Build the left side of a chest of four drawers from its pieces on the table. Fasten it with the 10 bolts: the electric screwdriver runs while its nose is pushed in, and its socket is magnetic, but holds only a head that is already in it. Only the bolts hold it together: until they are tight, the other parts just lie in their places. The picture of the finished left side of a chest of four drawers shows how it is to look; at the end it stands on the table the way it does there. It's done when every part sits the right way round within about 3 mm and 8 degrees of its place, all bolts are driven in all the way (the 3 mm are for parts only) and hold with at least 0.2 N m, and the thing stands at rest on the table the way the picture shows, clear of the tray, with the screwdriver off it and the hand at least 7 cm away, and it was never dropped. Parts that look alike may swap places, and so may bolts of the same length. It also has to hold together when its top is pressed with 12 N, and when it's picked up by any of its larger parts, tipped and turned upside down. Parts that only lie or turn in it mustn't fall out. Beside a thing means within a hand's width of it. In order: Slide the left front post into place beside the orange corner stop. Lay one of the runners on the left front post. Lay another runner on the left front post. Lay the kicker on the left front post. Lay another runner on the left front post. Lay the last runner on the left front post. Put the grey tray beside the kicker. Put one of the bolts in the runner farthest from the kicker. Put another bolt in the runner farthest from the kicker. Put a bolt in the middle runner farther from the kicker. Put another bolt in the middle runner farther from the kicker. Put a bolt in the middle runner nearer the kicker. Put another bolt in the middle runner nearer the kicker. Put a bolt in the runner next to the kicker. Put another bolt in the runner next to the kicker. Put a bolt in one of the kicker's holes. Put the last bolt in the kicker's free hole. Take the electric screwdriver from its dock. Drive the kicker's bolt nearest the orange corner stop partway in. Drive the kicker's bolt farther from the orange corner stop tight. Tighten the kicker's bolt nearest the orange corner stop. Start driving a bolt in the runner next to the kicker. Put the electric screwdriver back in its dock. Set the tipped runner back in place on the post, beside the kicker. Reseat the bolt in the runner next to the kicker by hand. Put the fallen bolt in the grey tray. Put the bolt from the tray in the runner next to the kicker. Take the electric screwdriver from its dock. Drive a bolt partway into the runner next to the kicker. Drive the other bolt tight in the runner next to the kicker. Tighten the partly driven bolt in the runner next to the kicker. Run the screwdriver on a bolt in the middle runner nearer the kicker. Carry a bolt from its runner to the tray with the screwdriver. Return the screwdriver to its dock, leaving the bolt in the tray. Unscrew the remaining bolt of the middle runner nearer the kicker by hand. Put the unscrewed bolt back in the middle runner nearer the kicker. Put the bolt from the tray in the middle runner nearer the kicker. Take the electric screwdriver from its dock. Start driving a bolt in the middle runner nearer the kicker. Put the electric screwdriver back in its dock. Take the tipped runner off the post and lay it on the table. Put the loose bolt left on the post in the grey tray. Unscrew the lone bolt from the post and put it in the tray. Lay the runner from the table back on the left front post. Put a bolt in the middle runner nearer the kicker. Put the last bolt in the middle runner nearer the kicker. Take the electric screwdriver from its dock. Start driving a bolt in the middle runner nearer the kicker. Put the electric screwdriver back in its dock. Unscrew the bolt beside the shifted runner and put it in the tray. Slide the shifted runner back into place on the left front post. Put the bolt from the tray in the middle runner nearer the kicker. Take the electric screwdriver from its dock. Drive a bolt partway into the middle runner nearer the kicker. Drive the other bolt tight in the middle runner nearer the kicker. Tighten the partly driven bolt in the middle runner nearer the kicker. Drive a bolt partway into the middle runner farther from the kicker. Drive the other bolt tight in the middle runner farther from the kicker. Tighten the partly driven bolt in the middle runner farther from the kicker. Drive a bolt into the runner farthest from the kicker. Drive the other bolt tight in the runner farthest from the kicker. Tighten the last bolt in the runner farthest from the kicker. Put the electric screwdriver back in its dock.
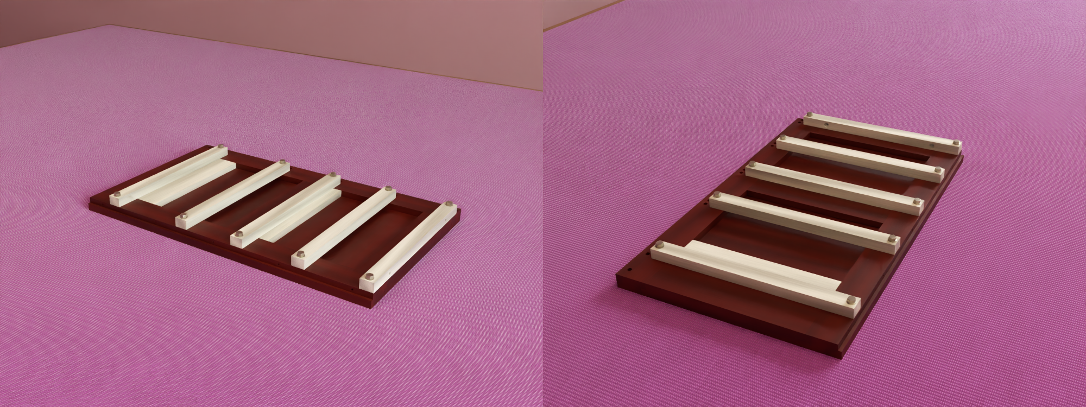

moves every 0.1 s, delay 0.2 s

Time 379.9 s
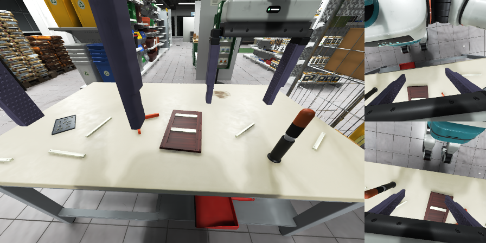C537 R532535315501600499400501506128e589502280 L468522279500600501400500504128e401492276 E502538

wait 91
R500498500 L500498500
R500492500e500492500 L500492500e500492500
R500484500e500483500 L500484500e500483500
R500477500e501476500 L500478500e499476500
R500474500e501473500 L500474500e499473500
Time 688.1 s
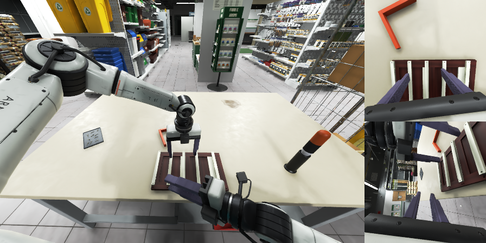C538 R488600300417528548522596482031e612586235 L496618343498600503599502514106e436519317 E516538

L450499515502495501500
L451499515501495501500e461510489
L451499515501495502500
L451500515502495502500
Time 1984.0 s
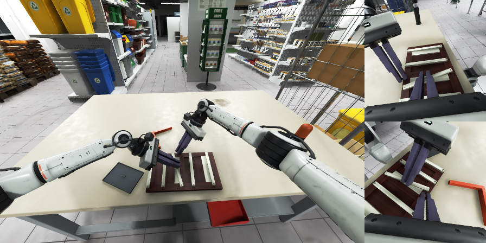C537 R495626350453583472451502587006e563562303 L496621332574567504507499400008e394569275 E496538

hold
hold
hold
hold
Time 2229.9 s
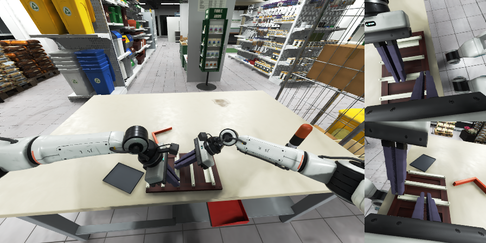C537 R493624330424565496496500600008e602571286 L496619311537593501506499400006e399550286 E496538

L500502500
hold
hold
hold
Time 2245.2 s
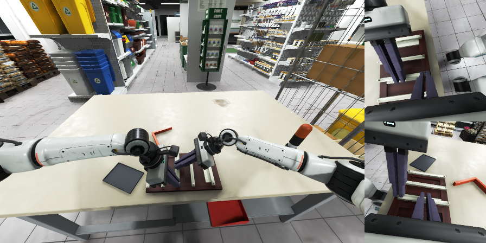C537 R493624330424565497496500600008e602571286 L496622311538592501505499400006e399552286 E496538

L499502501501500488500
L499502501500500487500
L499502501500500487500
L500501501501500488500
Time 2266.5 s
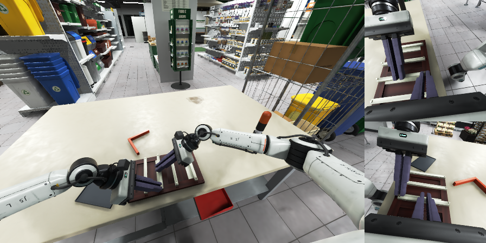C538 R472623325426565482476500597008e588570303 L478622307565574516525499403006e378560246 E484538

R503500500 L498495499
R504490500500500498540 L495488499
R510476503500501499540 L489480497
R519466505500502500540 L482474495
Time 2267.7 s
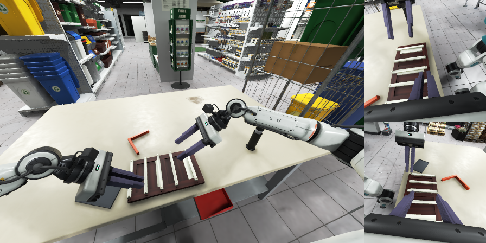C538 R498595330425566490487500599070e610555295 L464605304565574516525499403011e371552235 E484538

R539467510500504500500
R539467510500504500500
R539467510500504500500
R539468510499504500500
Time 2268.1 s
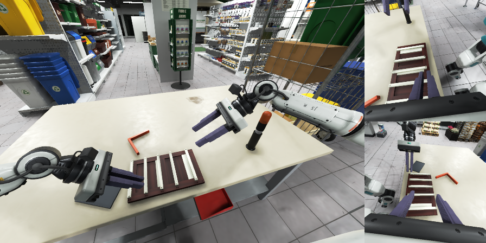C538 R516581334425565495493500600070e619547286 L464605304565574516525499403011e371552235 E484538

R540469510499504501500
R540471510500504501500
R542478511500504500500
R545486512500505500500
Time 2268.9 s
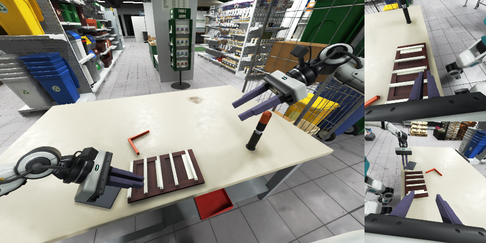C538 R553559343424564505508501600070e629538272 L464605304565574516525499403011e371552235 E484538

R550502512500506500500
R551502512500506500500
R551501513500506500500
R550501513500506499500
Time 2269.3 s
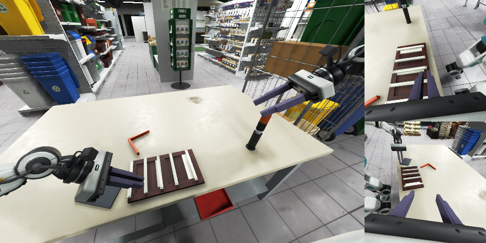C538 R575559348424564512516501599070e630537268 L464605304565574516525499403011e371552235 E484538

R551500513500506499500
R551501513500506500500
R539513511500504500500
R521530507499502499500
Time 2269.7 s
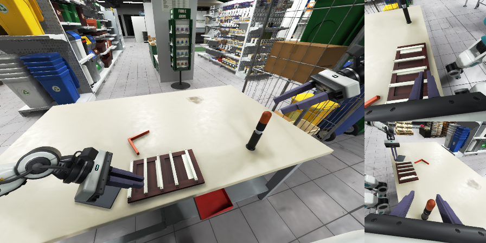C538 R598560353425563519525501597070e629538271 L464605304565574516525499403011e371552235 E484538

R504537505
R491534505500501499500
R486525505
R486516504e503498495
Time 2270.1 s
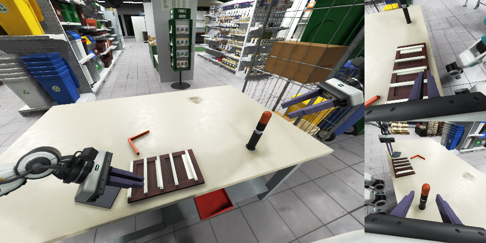C538 R608570356425563521528502596070e627540275 L464605304565574516525499403011e371552235 E484538

R491508503
hold
hold
R500500500
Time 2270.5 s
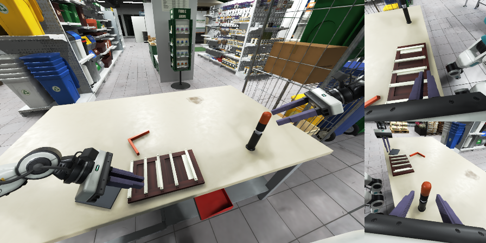C538 R603578358426564522529501596070e628541273 L464606304565574516525499403011e371552235 E484538

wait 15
R499501500
R493506502
R486512504
R481517506
R479518506
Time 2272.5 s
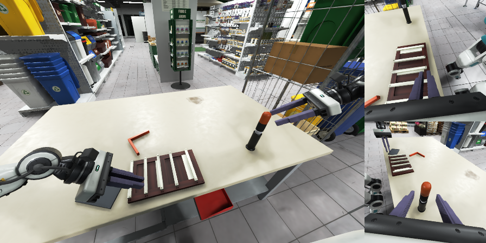C538 R602579358426564522529501596070e628541273 L464606304565574516525499403011e371552235 E484538

R481516505
R485513504
R488510504
R491508503
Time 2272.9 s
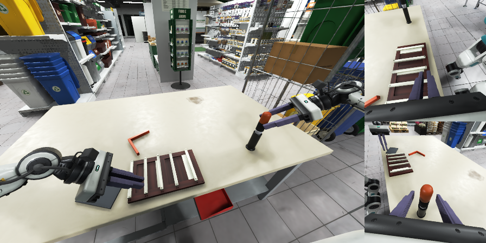C538 R593587361426564521529501596070e628543273 L464606304565574516525499403011e371552235 E484538

R495505501
hold
hold
R500499500500500500460
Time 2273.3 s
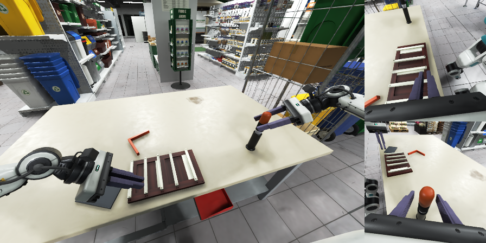C538 R589590362426564522529501596070e628544273 L464606304565574516525499403011e371552235 E484538

R500500500500500500460
R500500500500500500460
hold
R500500500500500500460
R500500500500500500460
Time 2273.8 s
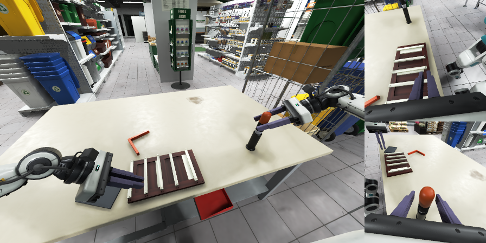C538 R589590362426564522529501596056e628544273 L464606304565574516525499403011e371552235 E484538

R500500500500500500490
R500500500500500500490
R500500500500500500490
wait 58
E503500
E519500
E540500
E550500
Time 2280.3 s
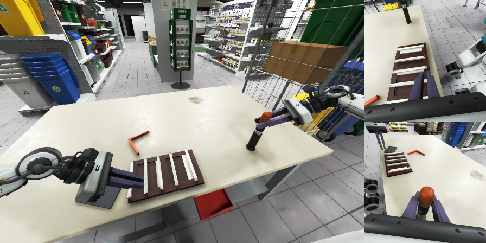C538 R589590362426564522529501596036e628544273 L464606304565574516525499403011e371552235 E484538

E541500
hold
hold
hold
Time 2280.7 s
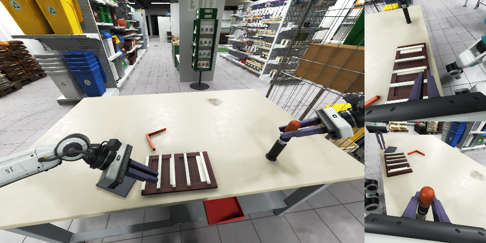C537 R609592350430564532542501591036e634545256 L476607310567574507511499401011e374553255 E494538

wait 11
R500498500
R500495500
R500488500
R501479500
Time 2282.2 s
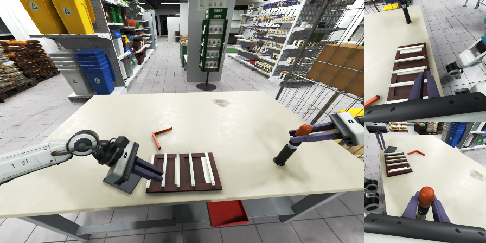C537 R615592343432564536547501588036e635545249 L480607311567574503506499400011e376553262 E496538

R501472500
R500467500
R500464500
R499463500
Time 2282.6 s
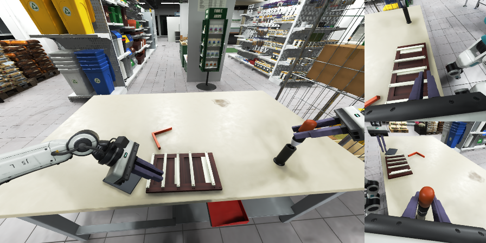C537 R615584343432564536547501588036e635544249 L480607311567574503506499400011e376553262 E496538

R499464500
R500468500
R500472500 L502501502500500500503
R498476499 L507505508500500499500
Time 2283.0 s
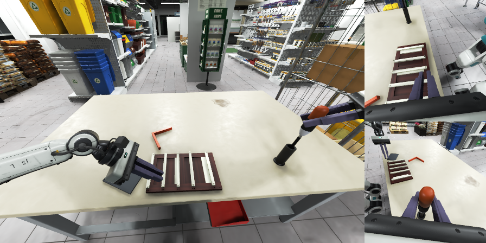C537 R615569343432564536547501588036e635542251 L480607311567574503506499400011e376553262 E496538

R492481498500498500500 L513509516500500498500
R480487494500495501500 L519514525500500497500
R467493491500493501500 L524516531500500496495e524514525
R458500488499491501500e502499493 L527518532500500495500
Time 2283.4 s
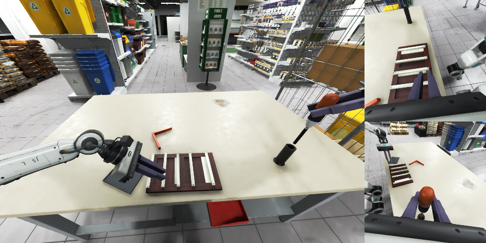C537 R614558343432564535546501589036e634540254 L483609314568573503506499400014e379555265 E496538

R452505486499489502500 L524517530501500496500
R450508485499488502500 L517516521501499497504
R451509485499488502500 L510515513
R451508485500488502500 L504513507
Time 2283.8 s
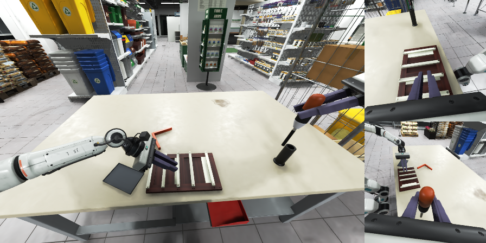C538 R597560338427563525534502594036e635543251 L495619326573569502505498400014e391564274 E496538

R451508485500488503500 L501511502
R450508485500489503500 L500507500
R451508485500489503500e496504511 L499505500
R451508486499488503500 L499506499
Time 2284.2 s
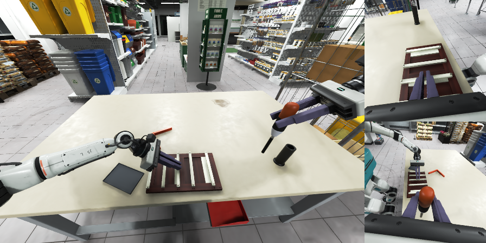C538 R575565331422561511516504599036e635545253 L498625330574568503506498400008e395568275 E496538

R451508487499489503500 L499507499
R451509487500489503500e492508518
R451509487500489504500
R451508487500489504500
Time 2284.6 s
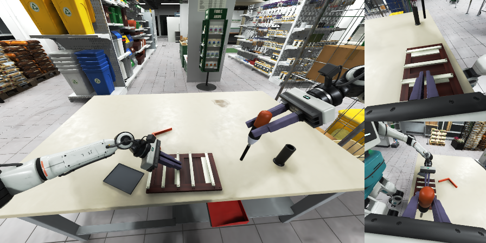C538 R554569325419558497499505600036e632548259 L498625331574567504506499400008e395569276 E496538

R452508486500489504500
R453508485500490504500
R453509486500490505500
R452508487500490505500e479512525
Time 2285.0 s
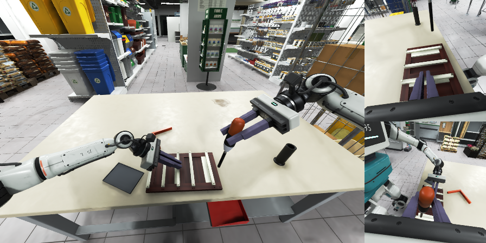C537 R532570320417553483482504598036e626550269 L497622332574567504506499400008e394566277 E496538

R454508487500490505500
R457508488500491504500
R465510490500493503500
R478512495500495502500
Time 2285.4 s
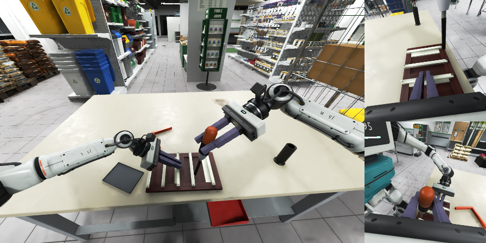C537 R511573314417547470467502594036e617555280 L497621332574567504506499400008e394566277 E496538

R489513498500497502500
R496513500
R499512500
R500507501
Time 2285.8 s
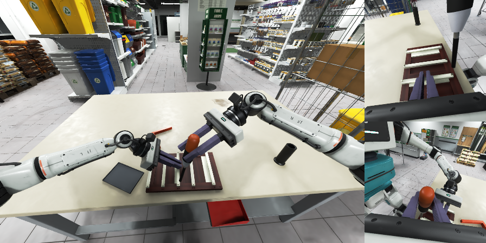C537 R500578311419544463459501591036e609560285 L497621332574567504506499400008e394566277 E496538

R500503501
R500501501
R501501500
hold
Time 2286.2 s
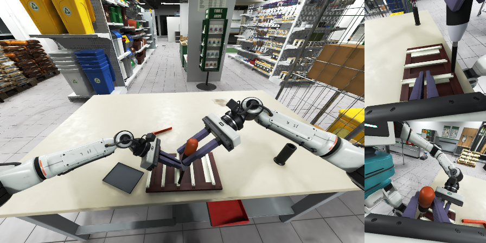C537 R500582311418544463459501591036e609562285 L497621332574567504506499400008e394566277 E496538

R500500501
hold
hold
hold
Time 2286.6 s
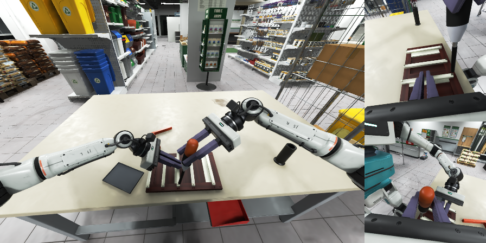C537 R500582311418544463459501591036e609562285 L497621332574567504506499400008e394566277 E496538

hold
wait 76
R499502500
R498504501499501499500
R499504501
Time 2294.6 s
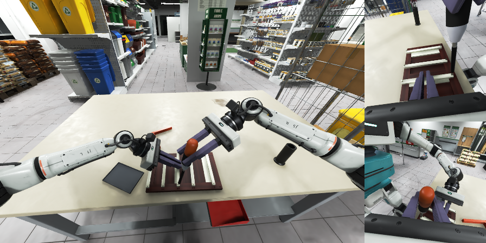C537 R500582311418544463459501591036e609562285 L497621332574567504506499400008e394566277 E496538

R500503501
hold
R500501501
R499502502
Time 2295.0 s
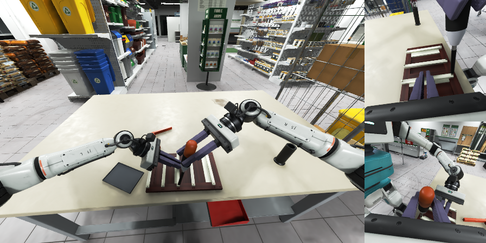C537 R499584311418545463460502592036e609563285 L497621332574567504506499400008e394566277 E496538

R498502502
R497502500
R498502498
R497502497501500499500
